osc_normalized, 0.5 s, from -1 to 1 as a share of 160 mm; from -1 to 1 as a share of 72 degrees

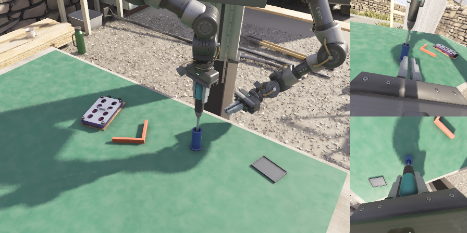R 443 5 253, 0 0 -100, -53 -85 0, 33. L 323 107 121, 70 -70 -18, -71 -71 0, 7. Base. Camera 1385 147 926, -76 -19 -63, -25 97 2

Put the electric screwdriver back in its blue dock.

[0.000, -0.006, -0.359, 0.000, 0.000, 0.000, 1.00, 0.000, 0.000, 0.000, 0.000, 0.000, 0.000, 0.84, 0.000, 0.000, 0.000]
